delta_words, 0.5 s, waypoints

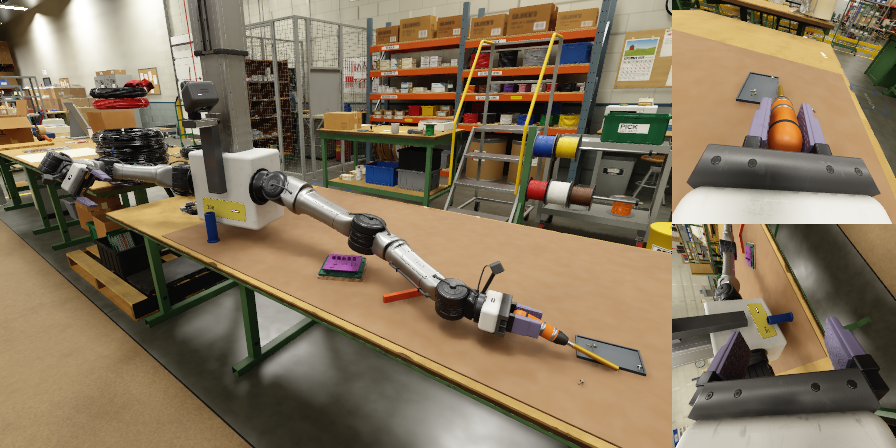R -807 303 1190, 84 50 -21, -54 82 -22, 92. L 408 476 654, 87 6 -49, -49 0 -87, 31. Base. Camera 537, -1 35 94, 100 2 0

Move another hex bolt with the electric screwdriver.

R right 0 tipaway 0 L right 4 down 2 away 14 ccw 6 close 31 B500500499
